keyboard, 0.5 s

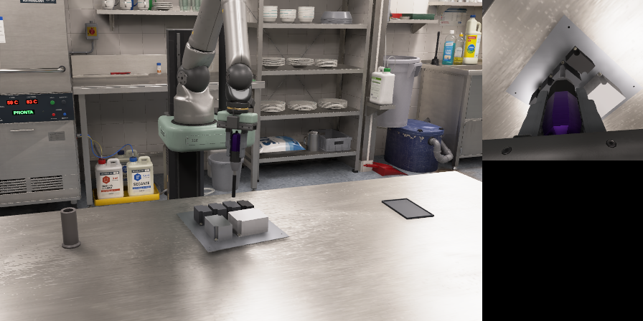R -10 401 1414, -3 100 -9, 94 0 -35, 31. Base. Camera 595, 0 29 96, 100 -2 0

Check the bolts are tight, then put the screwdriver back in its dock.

> f37 s7 i1 x31
